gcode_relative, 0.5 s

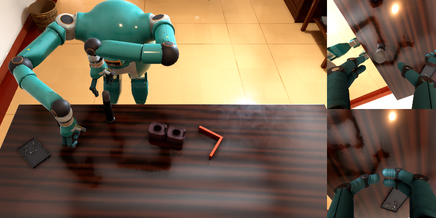R 573 -151 866, 1 -1 -100, 97 -26 1, 5, tips 0 -11 130, 12 11 130, -12 11 130. L 367 -32 1005, 0 0 -100, 87 -50 0, 72, tips 0 45 146, 12 -44 147, -12 -44 147. Base. Camera 1255 255 1935, -64 0 -77, -1 100 1

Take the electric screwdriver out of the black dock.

T1 G91 G1 X0.0 Y0.0 Z0.0 A0.0 B0.0 C0.0 S5.1
T2 G91 G1 X-0.5 Y6.7 Z-55.3 A-3.3 B-0.1 C0.0 S34.6
T2 M100 (thumb) 0.0 -26.2 -5.0
T2 M100 (index) 0.0 21.0 -3.1
T2 M100 (middle) 0.0 20.8 -3.1
